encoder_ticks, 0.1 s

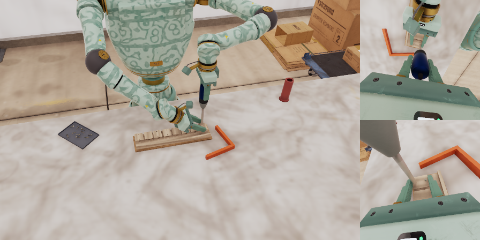R joints 81 4 -123 67 -10 19 -106, 471 132 792, -1 81 -58, 100 0 0, 40. L joints 93 37 -90 107 119 -106 15, 458 141 951, -1 -1 -100, -100 -1 1, 37. Torso joints 317. Base. Camera 1365 -165 1711, -71 16 -69, 22 98 0
2968,2094,652,2809,1932,2269,838,40,3102,2464,1022,3266,3403,839,2214,37,317,0,0,2048

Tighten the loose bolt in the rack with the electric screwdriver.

2967,2094,652,2808,1931,2271,835,1,3120,2460,1023,3256,3423,825,2214,27,318,0,0,2048
